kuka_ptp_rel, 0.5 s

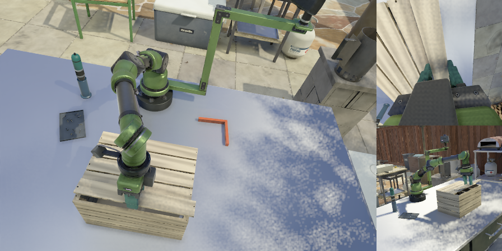R joints 11 57 61 39 -88 115 -104, 577 75 232, 11 1 -99, 99 -3 11, 41. Camera 820 168 840, -64 1 -77, -13 98 12

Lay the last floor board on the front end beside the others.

PTP_REL {A1 -3.47, A2 3.99, A3 -3.32, A4 -7.51, A5 -0.96, A6 2.25, A7 -6.53}
GRIP(31.4)
